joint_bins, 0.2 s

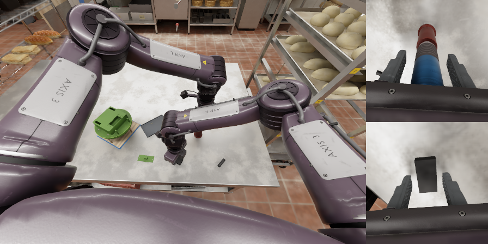R joints 86 -7 -117 88 -64 -3 -64, 352 84 31, -1 -1 -100, 94 -35 0, 46. L joints 107 1 -124 78 -61 23 71, 518 -7 149, 0 1 -100, 99 -11 0, 62. Torso joints 735. Base. Head 10 55. Camera 128 13 674, 56 10 -82, 17 -98 0

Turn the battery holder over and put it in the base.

124 126 124 123 131 126 125 108 128 128 128 128 128 128 128 144 128 128 128 128 128 128
